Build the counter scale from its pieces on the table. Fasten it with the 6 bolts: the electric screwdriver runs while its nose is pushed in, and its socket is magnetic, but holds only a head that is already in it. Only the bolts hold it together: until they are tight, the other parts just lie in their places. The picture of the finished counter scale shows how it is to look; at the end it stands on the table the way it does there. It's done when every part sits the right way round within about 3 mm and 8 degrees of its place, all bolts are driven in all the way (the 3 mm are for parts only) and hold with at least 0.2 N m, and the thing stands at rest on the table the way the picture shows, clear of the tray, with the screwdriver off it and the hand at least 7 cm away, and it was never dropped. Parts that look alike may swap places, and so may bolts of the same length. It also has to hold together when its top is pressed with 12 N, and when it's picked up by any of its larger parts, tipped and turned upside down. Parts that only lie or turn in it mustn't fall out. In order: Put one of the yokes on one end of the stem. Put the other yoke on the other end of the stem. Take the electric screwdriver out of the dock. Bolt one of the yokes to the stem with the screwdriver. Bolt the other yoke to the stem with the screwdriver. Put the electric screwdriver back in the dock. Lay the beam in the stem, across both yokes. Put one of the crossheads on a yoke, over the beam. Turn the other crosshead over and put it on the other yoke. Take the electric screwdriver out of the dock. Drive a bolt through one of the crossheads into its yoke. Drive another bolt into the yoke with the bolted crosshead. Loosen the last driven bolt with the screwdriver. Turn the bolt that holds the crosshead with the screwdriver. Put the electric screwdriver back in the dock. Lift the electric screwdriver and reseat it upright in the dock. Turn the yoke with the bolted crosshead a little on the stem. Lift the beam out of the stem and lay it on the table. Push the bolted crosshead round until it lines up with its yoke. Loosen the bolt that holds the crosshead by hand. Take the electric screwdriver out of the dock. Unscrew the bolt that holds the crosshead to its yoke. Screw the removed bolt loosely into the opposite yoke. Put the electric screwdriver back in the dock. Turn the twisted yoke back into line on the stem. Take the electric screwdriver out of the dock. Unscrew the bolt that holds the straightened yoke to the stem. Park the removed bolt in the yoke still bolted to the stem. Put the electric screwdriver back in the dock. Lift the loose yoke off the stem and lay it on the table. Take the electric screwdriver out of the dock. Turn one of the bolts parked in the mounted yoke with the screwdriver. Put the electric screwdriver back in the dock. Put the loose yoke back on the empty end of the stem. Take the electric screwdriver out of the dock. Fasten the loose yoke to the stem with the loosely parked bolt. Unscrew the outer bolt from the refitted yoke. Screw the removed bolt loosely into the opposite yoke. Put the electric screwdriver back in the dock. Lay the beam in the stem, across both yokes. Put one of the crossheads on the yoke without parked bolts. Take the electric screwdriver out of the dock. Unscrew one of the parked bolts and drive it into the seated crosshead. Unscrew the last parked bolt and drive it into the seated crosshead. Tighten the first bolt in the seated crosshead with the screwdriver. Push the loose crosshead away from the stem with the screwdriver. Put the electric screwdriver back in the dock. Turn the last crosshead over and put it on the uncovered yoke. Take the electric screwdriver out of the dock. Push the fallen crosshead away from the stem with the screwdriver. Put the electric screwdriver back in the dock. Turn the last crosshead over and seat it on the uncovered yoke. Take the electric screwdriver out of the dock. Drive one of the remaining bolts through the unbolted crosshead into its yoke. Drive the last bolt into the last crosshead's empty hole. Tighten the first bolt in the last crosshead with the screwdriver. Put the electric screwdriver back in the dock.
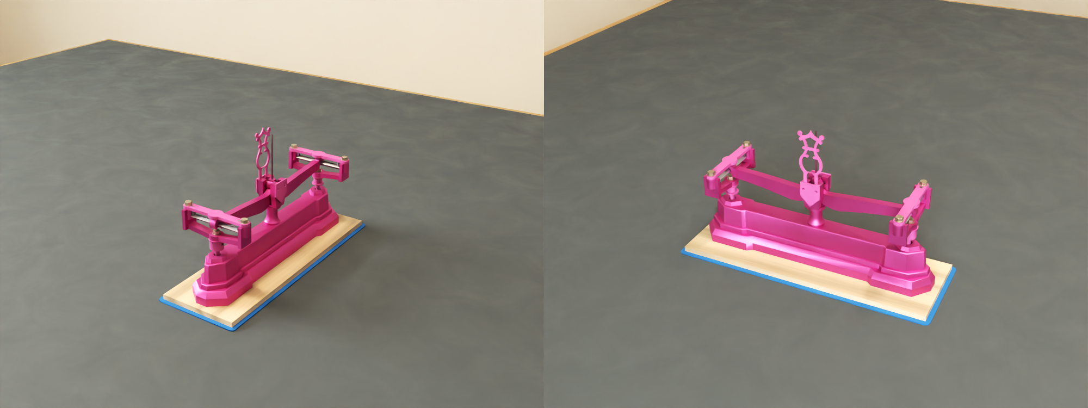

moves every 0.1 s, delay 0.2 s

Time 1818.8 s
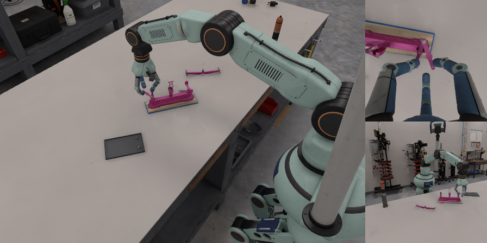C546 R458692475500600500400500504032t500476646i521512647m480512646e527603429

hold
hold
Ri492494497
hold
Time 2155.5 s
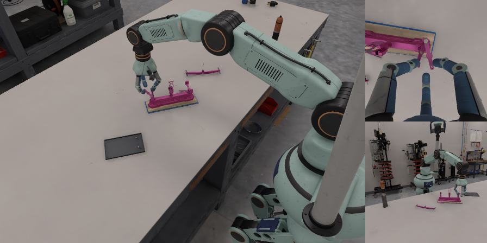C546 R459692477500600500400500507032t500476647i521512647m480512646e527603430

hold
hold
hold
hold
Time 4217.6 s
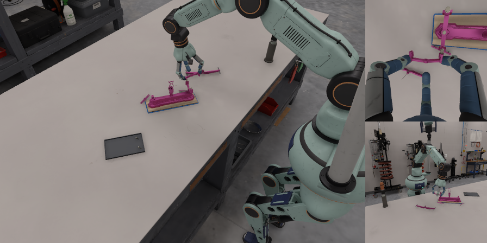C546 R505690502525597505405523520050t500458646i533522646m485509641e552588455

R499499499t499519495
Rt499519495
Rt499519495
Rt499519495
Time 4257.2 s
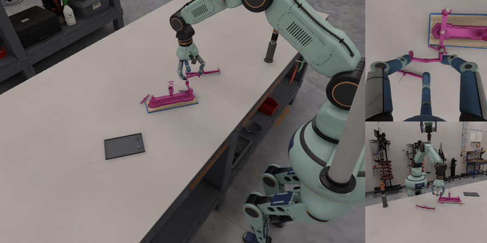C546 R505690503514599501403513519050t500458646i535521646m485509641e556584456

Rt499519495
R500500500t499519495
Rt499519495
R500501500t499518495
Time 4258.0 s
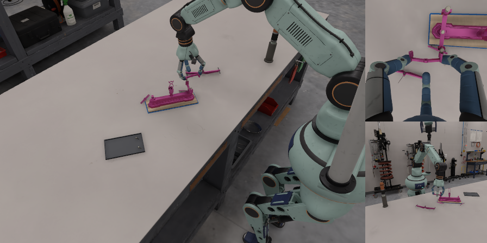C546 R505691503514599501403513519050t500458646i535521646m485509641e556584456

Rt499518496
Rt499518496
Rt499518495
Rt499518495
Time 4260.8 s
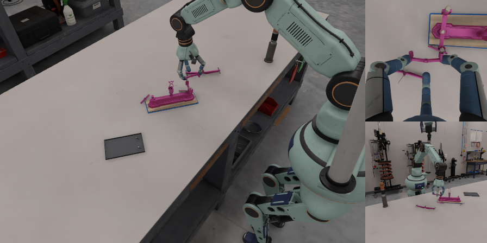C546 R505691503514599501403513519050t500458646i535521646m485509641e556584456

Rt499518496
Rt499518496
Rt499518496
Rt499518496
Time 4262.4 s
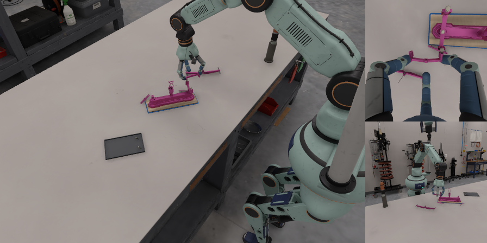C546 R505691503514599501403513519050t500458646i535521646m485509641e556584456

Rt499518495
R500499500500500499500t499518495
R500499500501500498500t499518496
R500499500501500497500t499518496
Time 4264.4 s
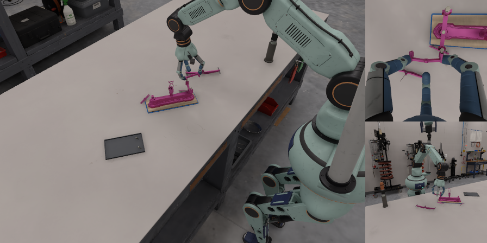C546 R505690503519598503404518520050t500458646i535521646m485509641e554586456

Rt499518495
Rt499518495
Rt499518495
Rt499518495
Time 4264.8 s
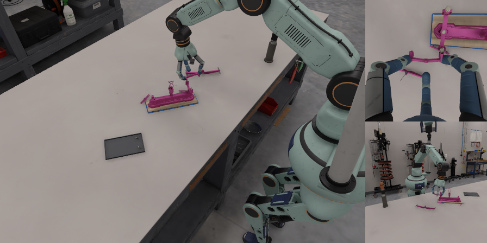C546 R505690503520598503404519520050t500458646i535521646m485509641e554586456

hold
hold
Rt499518496
Rt499518496
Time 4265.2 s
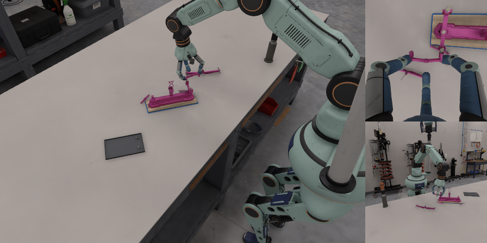C546 R505690503520598503404519520050t500459646i535521646m485509641e554586456

hold
R500500499501500499500t499518495
R500499499501500498500t499518495
R500499500501500497500t499518495
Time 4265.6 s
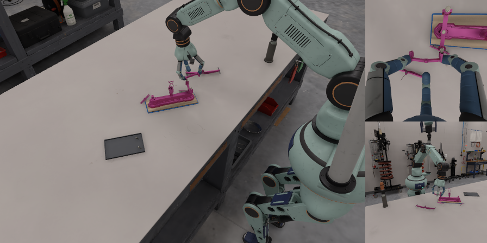C546 R505690503520598503404519520050t500458646i535521646m485509641e554586456

R500500500
R500500499500500498500
hold
R500500500
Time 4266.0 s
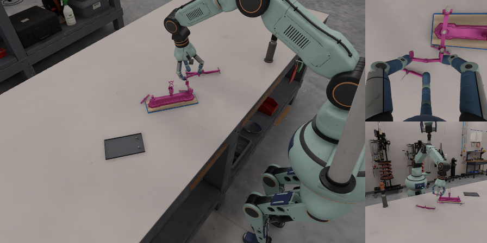C546 R505690502523597504405522520050t500459646i535521646m485509641e553587456

hold
hold
hold
hold
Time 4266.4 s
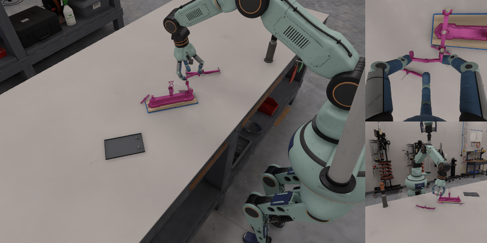C546 R505690503523597504405522520050t500458646i535521646m485509641e552587456

hold
hold
hold
hold
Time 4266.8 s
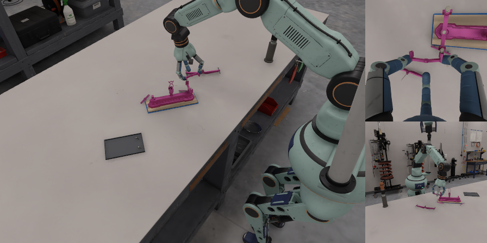C546 R505690503524597504405522520050t500459646i535521646m485509641e552588456

R500500499501500498500
R500500499501500497500
R499500499501499497500
hold
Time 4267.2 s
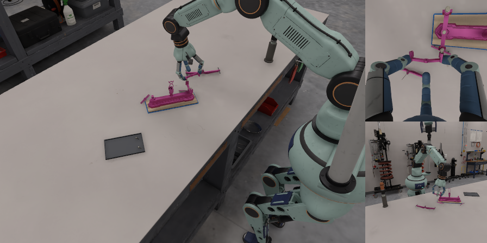C546 R505690502525597505405524520050t500459646i535521646m485509641e552588455

hold
R500500500
hold
hold
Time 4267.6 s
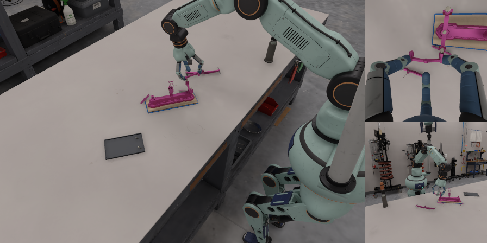C546 R505690502526596505405525520050t500458646i535521646m485509641e551589455

hold
hold
hold
hold
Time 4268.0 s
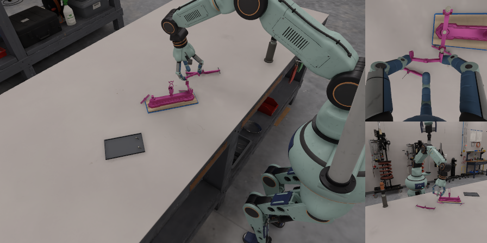C546 R505690503526596505405525520050t500458646i535521646m485509641e551589455

hold
R500500499500500499500
R500500499500500498500
R500500499501500498500
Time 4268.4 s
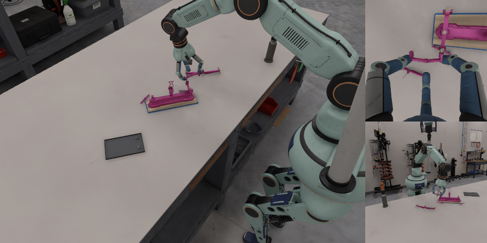C546 R505690502527596505405525520050t500458646i535521646m485509641e551589455

R500500499501500497500
hold
hold
Rt499518496
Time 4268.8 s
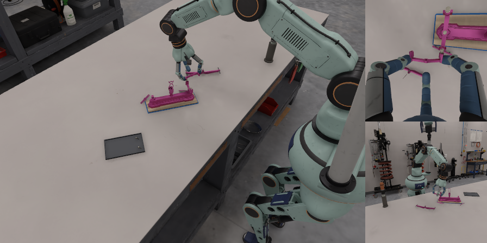C546 R505690502529595506406528520050t500458646i534521646m485509641e550590455

Rt499518496
R500500500t499518496
Rt499518495
Rt499518495
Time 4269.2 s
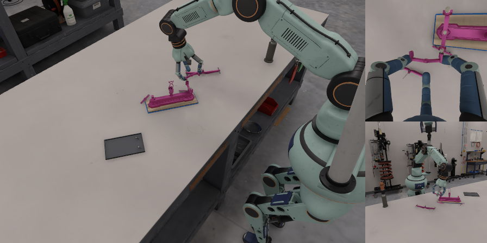C546 R505690502529595506406528520050t500458647i535521646m485509641e550590455

Rt499518495
Rt499518496
Rt499518496
Rt499518496
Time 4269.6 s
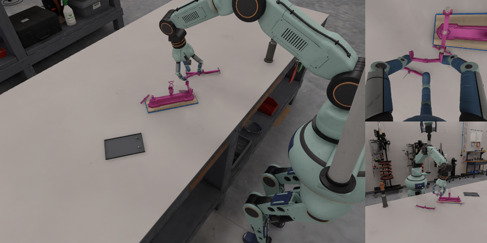C546 R505690502529595506406528520050t500458646i535521646m485509641e550590455

R500500500501500499500t499518495
R500500500501500498500t499518495
R500500500501500497500t499518496
R500499499501500497500t499518496
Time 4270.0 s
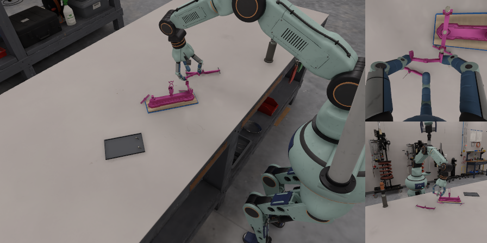C546 R505689502530595507406529521050t500458646i535521646m485509641e550591455

Rt499518496
R500500500t499518495
Rt499518495
Rt499518495
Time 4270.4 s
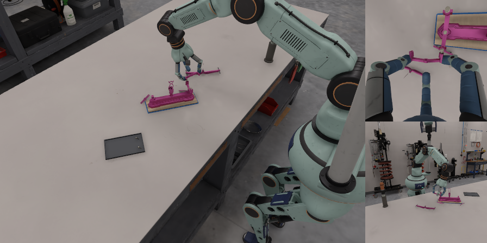C546 R504689502533594507407530521050t500458647i535521646m485509641e549592455

Rt499518496
Rt499518496
Rt499518495
Rt499518495
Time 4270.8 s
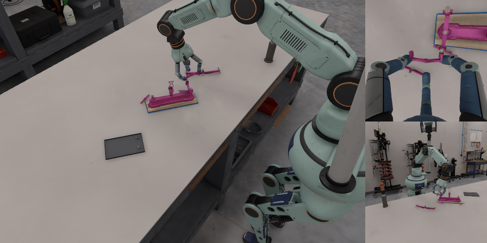C546 R504689502533594508407531521050t500458647i535521646m485509641e549592455

Rt499518495
Rt499518495
R500500500500500499500t499518496
R500500499500500498500t499518496
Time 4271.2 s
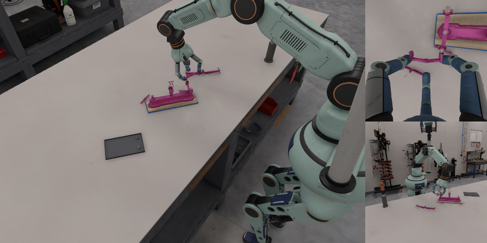C546 R504689502533594508407531521050t500458646i535521646m485509641e549592455

R499500499501500497500t499518495
Rt499518495
Rt499518495
R500500499500500499500t499518495
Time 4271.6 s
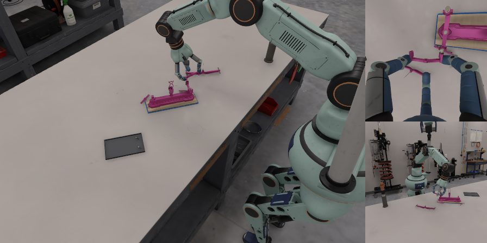C546 R504689502535593508408533521050t500458646i535521646m485509641e549593454

Rt499518495
Rt499518496
Rt499518496
Rt499518495
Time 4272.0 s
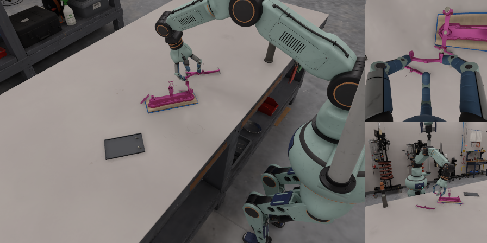C546 R504689502536593508408533521050t500458646i535521646m485509641e548594454

Rt499518495
Rt499518495
Rt499518495
Rt499518495
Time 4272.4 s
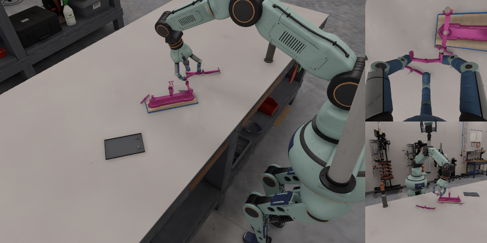C546 R504689502536593508408534521050t500458646i535521646m485509641e548594454

R499500500500500499500t499518496
R499500500501499498500t499518496
R499500499501499498500t499518495
R500500499501500498500t499519495i486479494
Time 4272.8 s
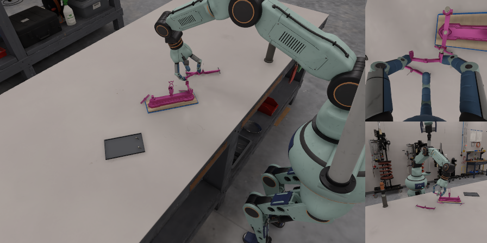C546 R504689502537593509409535521050t500458647i535521646m485509641e548594454

R500500500t499519495
R500500500500500498500t499518495
R500500500500500499500t499518495
Rt499518495
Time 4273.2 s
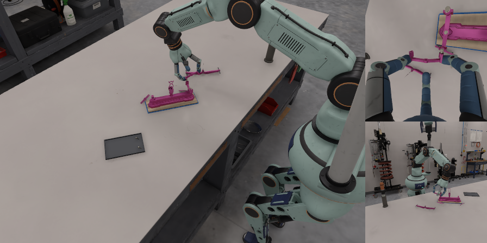C546 R504689502539592509409536521050t500458646i535521646m485509641e547596454

Rt499518495
Rt499518496
Rt499518496
Rt499518496
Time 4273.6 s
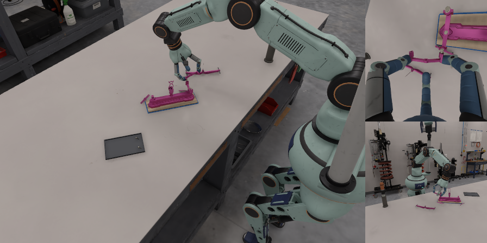C546 R504689502539592509409536521050t500458646i535521646m485509641e547596454

Rt499518496
Rt499518495
Rt499518495
R500500500500500499500t499518495
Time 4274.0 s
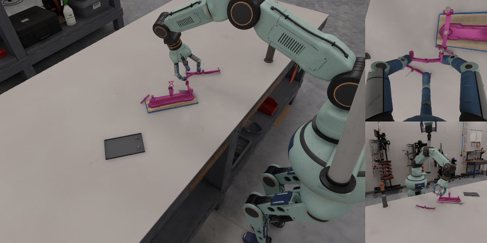C546 R504689502539592509409536521050t500458646i535521646m485509641e547596454

R500500500501500498500t499518496
R500500499501500497500t499518496
Rt499518496
R500501500500500498500t499518495
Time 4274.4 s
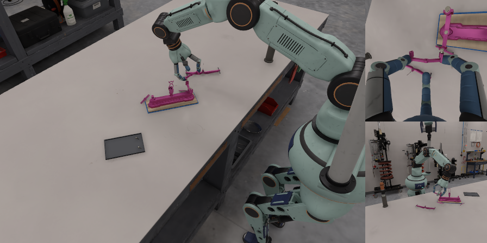C546 R504689502540591510410538522050t500459646i535521646m485509641e547596454

Rt499518495
Rt499518495
Rt499518495
Rt499518495
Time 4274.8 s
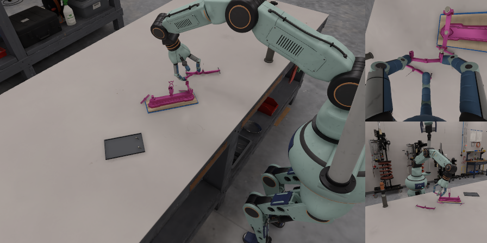C546 R504689502542590510411539522050t500458646i535521646m485509641e546598454

Rt499518496
Rt499518496
Rt499518495
Rt499518495
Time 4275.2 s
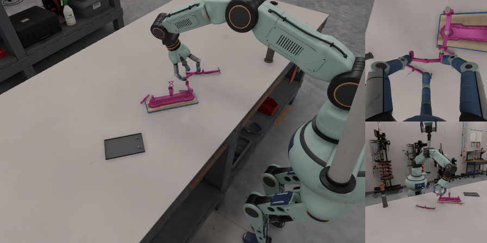C546 R504689502542590510411539522050t500459646i535521646m485509641e546598454

Rt499518495
Rt499518495
Rt499518495
Rt499518496
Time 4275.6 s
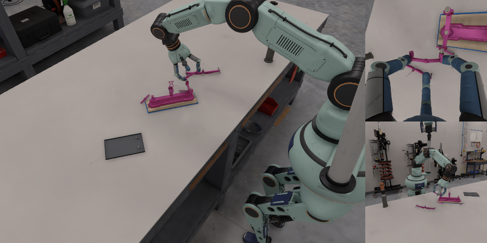C546 R504689502542590510411539522050t500459646i535521646m485509641e546598454

Rt499518496
Rt499518495
Rt499518495
Rt499518495
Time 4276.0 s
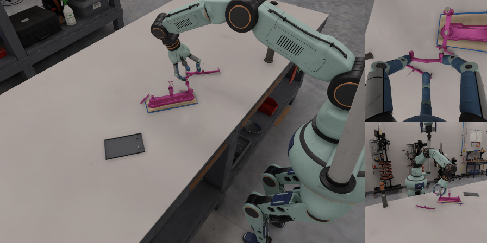C546 R504689502542590510411539522050t500459646i535521646m485509641e546598454

Rt499518495
Rt499518495
Rt499518496
Rt499518496
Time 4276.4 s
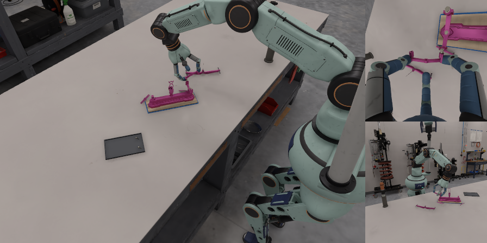C546 R504689502542590510411539522050t500459646i535521646m485509641e546598454

Rt499518495
Rt499518495
Rt499518495
Rt499518495
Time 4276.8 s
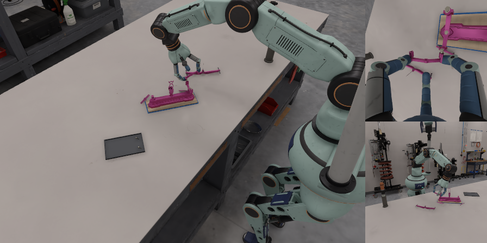C546 R504689502542590510411539522050t500459646i535521646m485509641e546598454

Rt499518496
Rt499518496
Rt499518495
Rt499518495
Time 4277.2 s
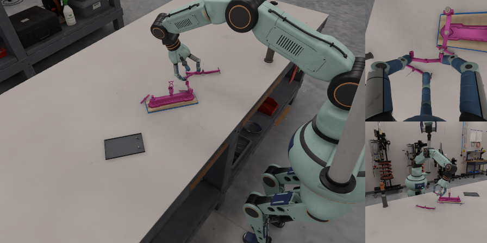C546 R504689502542590510411539522050t500459646i535521646m485509641e546598454

Rt499518495
Rt499518495
Rt499518495
Rt499518495
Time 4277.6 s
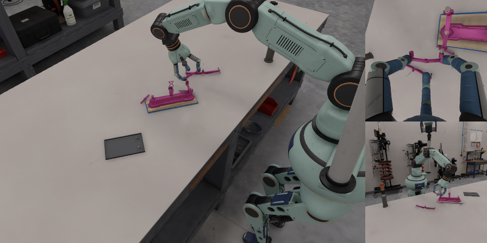C546 R504689502542590510411539522050t500459646i535521646m485509641e546598454

Rt499518496
Rt499518496
Rt499518495
Rt499518495
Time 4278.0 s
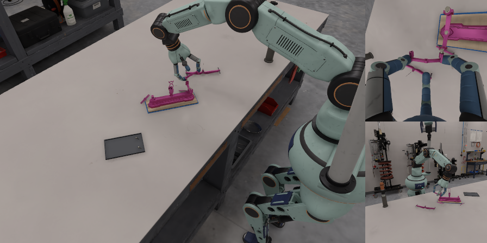C546 R504689502542590510411539522050t500459646i535521646m485509641e546598454

Rt499518495
Rt499518495
Rt499518495
Rt499518495
